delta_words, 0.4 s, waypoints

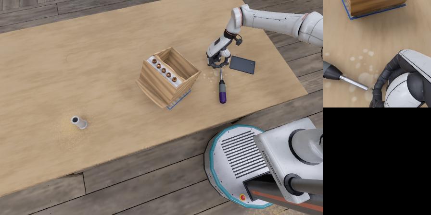R 376 827 574, 46 84 -29, -86 50 8, 0, tips 25 58 154, 27 74 156, 9 62 96, -14 59 85, -31 57 77. Base. Camera 838, 2 94 35, 100 -3 0

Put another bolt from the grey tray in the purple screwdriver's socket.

R right 3 near 6 tipaway 0t500502499i500498500m501500500r500500500l501500499 B500500500
